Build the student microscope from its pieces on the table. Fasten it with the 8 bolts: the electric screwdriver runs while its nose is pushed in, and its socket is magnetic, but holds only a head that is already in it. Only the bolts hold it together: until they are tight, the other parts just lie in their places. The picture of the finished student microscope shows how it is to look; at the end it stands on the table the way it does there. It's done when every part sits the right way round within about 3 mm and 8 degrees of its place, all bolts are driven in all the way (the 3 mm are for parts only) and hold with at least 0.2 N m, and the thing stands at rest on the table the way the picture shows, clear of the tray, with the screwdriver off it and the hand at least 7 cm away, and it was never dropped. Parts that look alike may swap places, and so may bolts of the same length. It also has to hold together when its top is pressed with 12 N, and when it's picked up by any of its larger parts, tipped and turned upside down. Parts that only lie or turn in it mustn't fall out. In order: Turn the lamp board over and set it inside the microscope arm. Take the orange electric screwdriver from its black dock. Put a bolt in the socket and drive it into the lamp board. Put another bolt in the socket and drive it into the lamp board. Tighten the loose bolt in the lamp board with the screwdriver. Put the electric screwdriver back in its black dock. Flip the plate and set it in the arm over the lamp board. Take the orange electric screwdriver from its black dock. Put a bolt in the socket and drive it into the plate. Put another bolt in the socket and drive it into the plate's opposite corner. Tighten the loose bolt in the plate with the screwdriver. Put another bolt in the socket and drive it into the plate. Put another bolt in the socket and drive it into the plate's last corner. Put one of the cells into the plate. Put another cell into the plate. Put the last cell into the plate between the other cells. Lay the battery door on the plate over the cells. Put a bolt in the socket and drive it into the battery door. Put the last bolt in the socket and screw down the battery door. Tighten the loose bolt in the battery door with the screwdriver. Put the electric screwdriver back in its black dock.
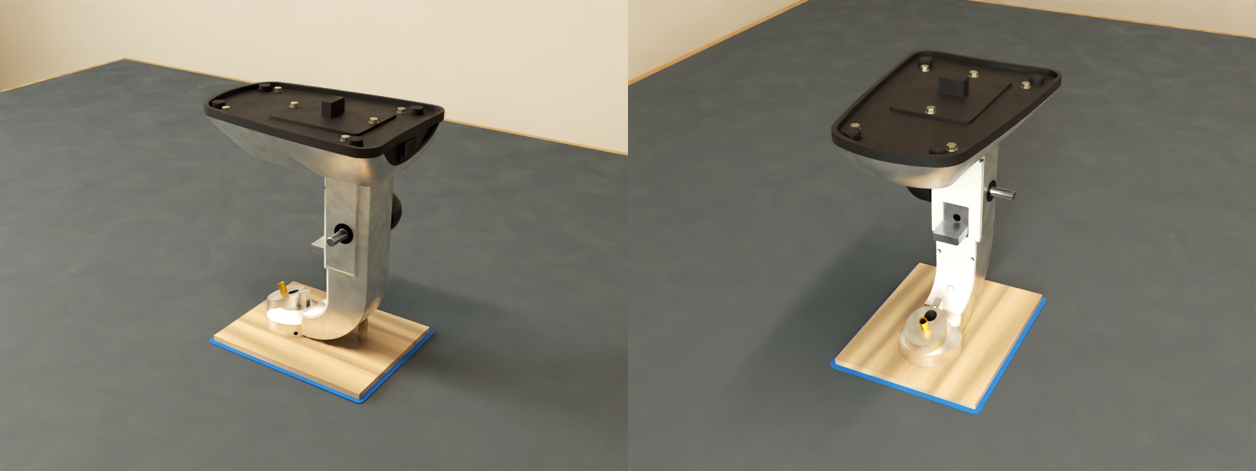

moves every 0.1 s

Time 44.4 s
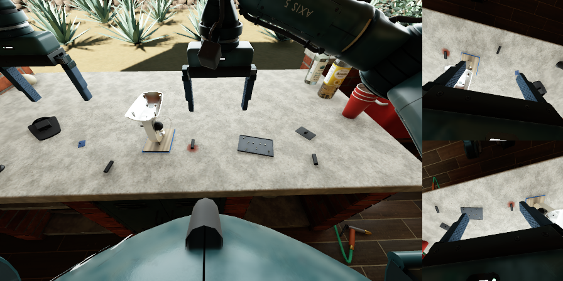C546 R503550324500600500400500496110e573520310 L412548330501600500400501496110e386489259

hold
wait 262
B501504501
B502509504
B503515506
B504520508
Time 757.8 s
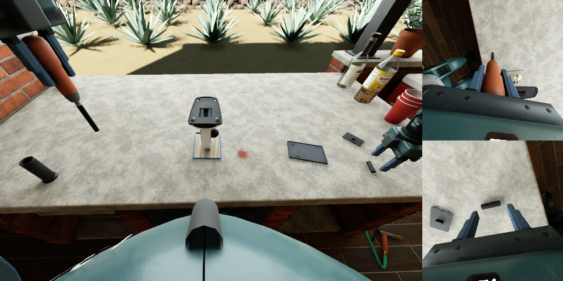C546 R656618337500600499474499403062e625547271 L424533324500600500531500595034e382502266

R501506502
R500511503500499500500
R500516503
R501516502500499500500
R501512501
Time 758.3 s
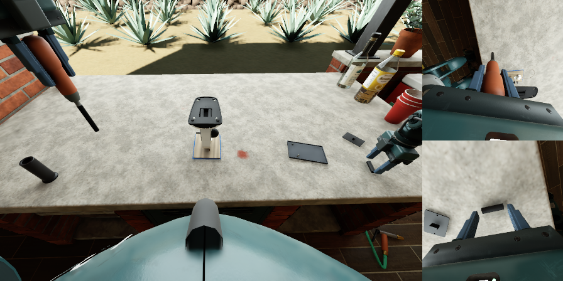C546 R656625338500600499475499403062e623550274 L424533324500600500531500595034e382502266

R501507500
hold
hold
R501500500500500500493
hold
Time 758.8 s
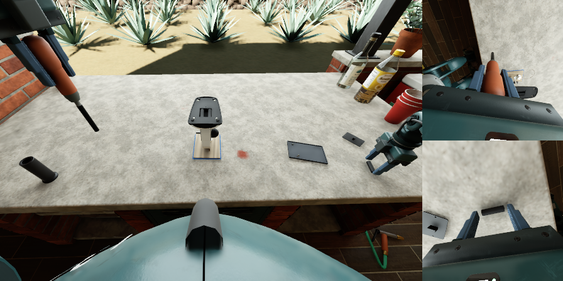C546 R657626338500600499475499403062e622551275 L424533324500600500531500595034e382502266

hold
R500500500500500500493
hold
R500500500500500500493
hold
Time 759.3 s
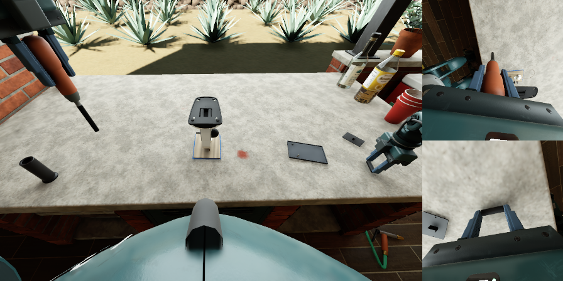C546 R657626338500600499475499403048e622551275 L424533324500600500531500595034e382502266

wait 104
R500499500
R500497500
R500492499500499500500
R500485499500498500500
R500476499500495500500
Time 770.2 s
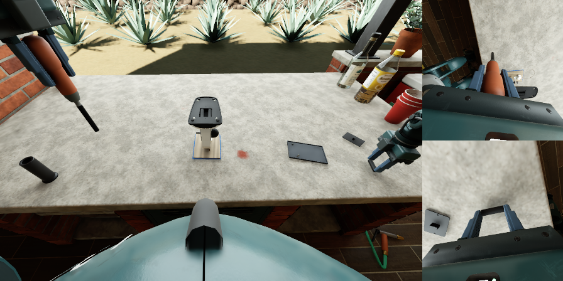C546 R657623338500600499477499403048e623549274 L424533324500600500531500595034e382502266

R499470500500491500500
R494466501500486500500
R487465502500481500500
R477469504500476500500e507485489
R468474504500473500500
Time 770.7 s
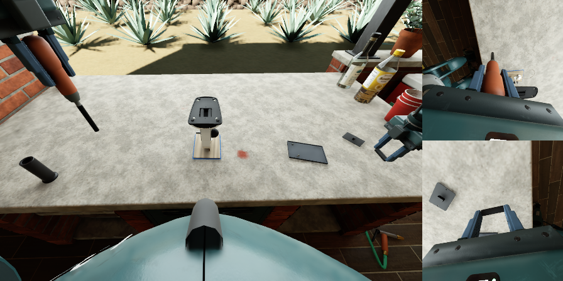C546 R651606339501600500505500400048e627542268 L424533324500600500531500595034e382502267

R459481505500472501500
R453486507500472501500
R450488508500472500500
R449489509500472500500
R449489509500472501500
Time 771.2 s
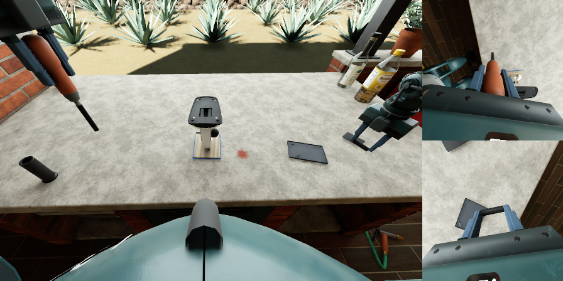C546 R627598342501600500553499415048e628539267 L424533324500600500531500595034e382502267

R449490509500472501500
R450489509500472500500
R449488509500472500500
R450487508500472500500
R450487508500472501500e488496521
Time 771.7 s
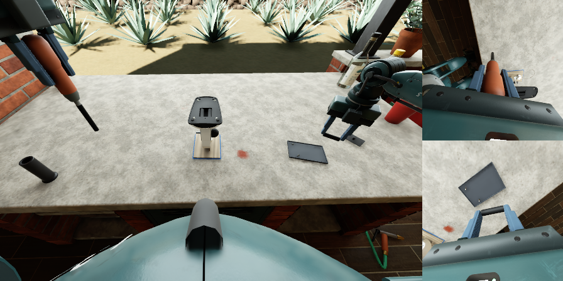C546 R603593346501600501585500448048e624540275 L424533324500600500531500595034e382502267

R450488509500472501500
R449490510500472500500
R449491509500472500500
R449489508500472500500
R449488507500472500500
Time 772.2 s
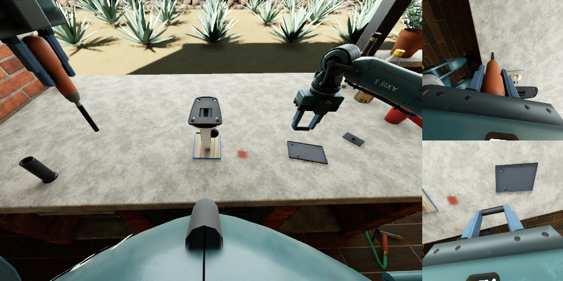C546 R577587351500600501600500496048e615539288 L424533324500600500531500595034e382502266

R450488507500472500500
R449489508500472501500
R450489509500472501500
R450489508501472500500
R450490507501472500500
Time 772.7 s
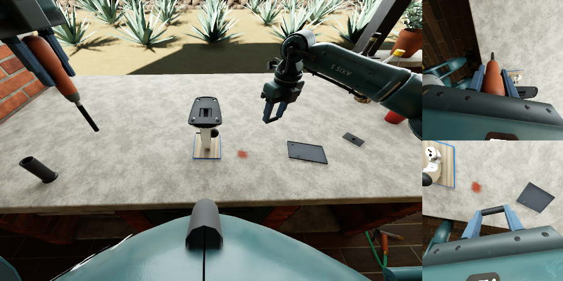C546 R550581355500600500589500546048e599537301 L424533324500600500531500595034e382502266

R450490507500472500500
R449490506500472500500
R449489507501472500500
R450489507501472500500
R450489508500472500500
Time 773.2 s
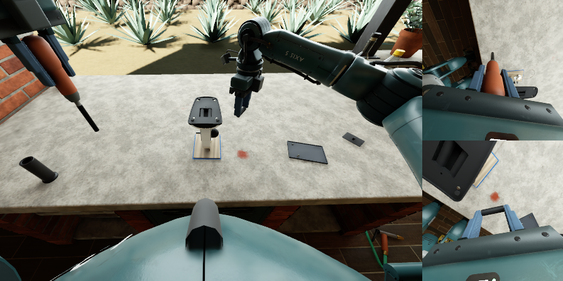C546 R524576358500600501555499583048e578533310 L424533324500600500531500595034e382502266

R450490508500472500500
R453492508501474501500
R458494507501476501500
R467497506501481500500
R474499504501485500500
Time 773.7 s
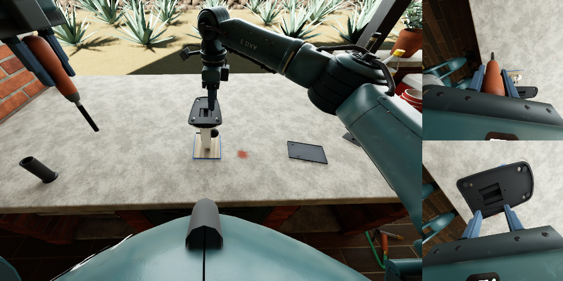C546 R498572361499600500509500600048e555529313 L424533324500600500531500595034e382502266

R484501502501491500500
R492502501500496500500
R498502501500499500500
hold
R500501500
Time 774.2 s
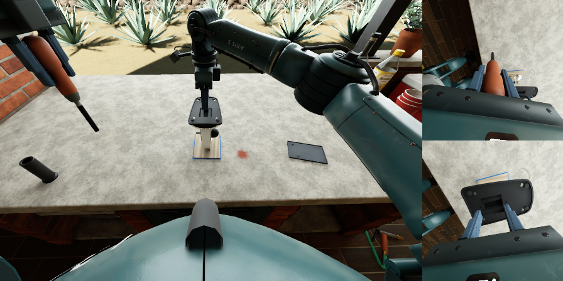C546 R494572362499600501500499600048e550529312 L424533324500600500531500595034e382502266

hold
R500500500
hold
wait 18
R500502500
R500505501
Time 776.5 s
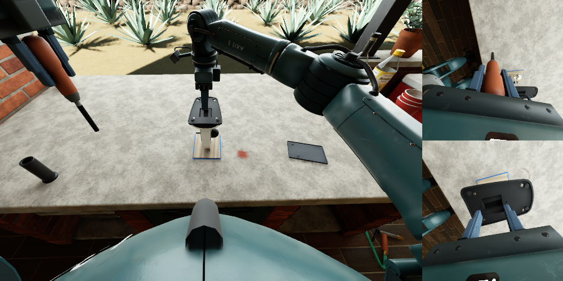C546 R494573362499600501500499600048e550529313 L424533324500600500531500595034e382502266

R500506501
R500506500
R500506500
R501506500
R501505500
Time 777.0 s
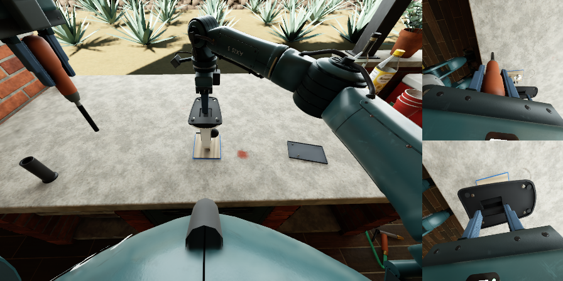C546 R494576362499600501500499600048e550531313 L424533324500600500531500595034e382502266

R500505499
R500505499
R500504500
R501503500
R501502500
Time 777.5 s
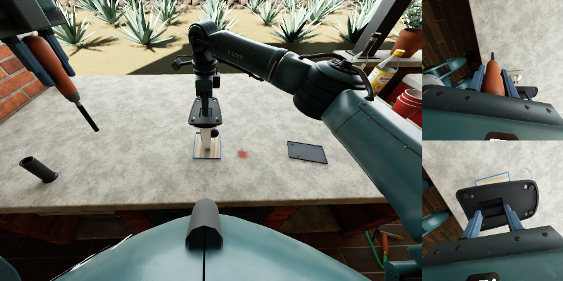C546 R494578362500600501500499600048e550532313 L424533324500600500531500595034e382502266

R500502500
R500502500
R500503500
R500503500
hold
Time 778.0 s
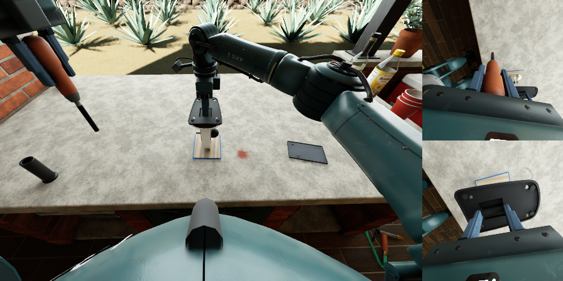C546 R494580362500600501500499600048e550533313 L424533324500600500531500595034e382502266

R499502500
R500502500
R500503500
R500502500
R500502500
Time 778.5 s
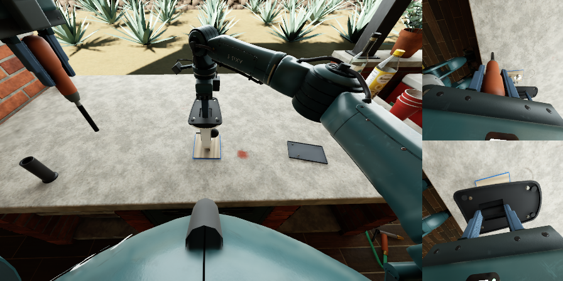C546 R494581362499600501500499600048e550533313 L424533324500600500531500595034e382502267

R500502500
R500503500
hold
R500500500
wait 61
R500500500500500500515
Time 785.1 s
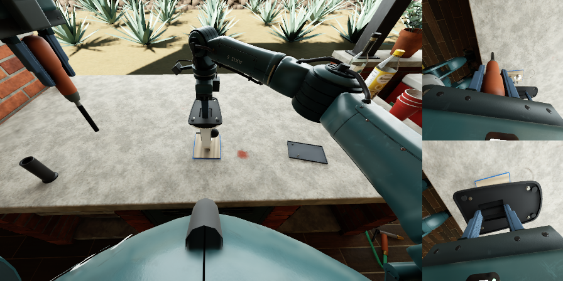C546 R494581362499600501500499600048e550533313 L424533324500600500531500595034e382502267

R500500500500500500506
hold
hold
hold
R500498499
R500494499
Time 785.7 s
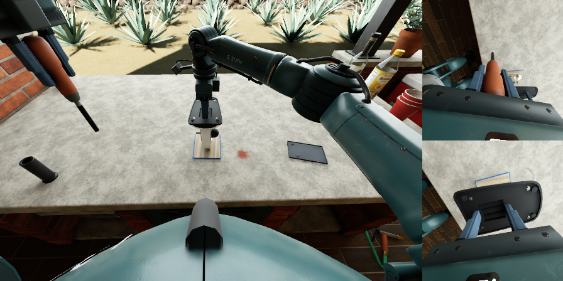C546 R494581362500600501500499600054e550533313 L424533324500600500531500595034e382502266

R500486500
R500480501
R500481500
R500486500
R500493500
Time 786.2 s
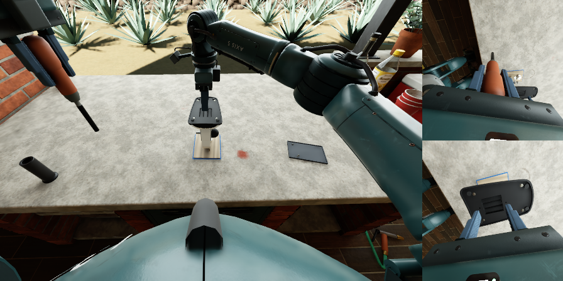C546 R494573362499600501500499600054e549529313 L424533324500600500531500595034e382502267

hold
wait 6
B500498501
B500494502
B499489504
B499483506
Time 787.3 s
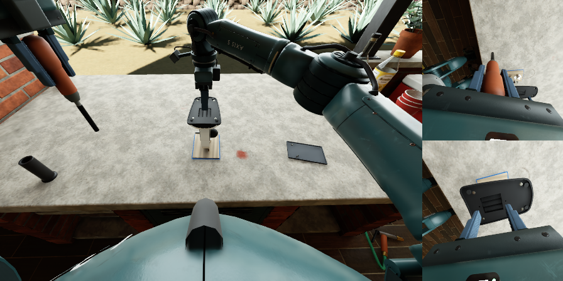C546 R494572362500600501500499600054e549529312 L424533324500600500531500595034e382502266

R501499500 B498478508
B498473510
B498469512
B499466513
B498464513
